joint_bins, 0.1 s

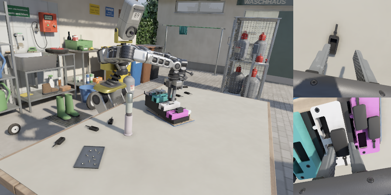R joints 103 26 -111 77 -75 78 -18, 523 -144 131, -1 -1 -100, 91 -41 0, 25. L joints 65 64 -70 107 -98 88 34, 419 293 81, 2 -7 -100, -13 -99 7, 45. Torso joints 347. Base. Camera 960 -1260 526, -46 83 -32, 86 50 7

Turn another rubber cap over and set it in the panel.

127 128 128 128 127 127 128 0 126 128 126 126 125 127 128 104 128 128 128 128
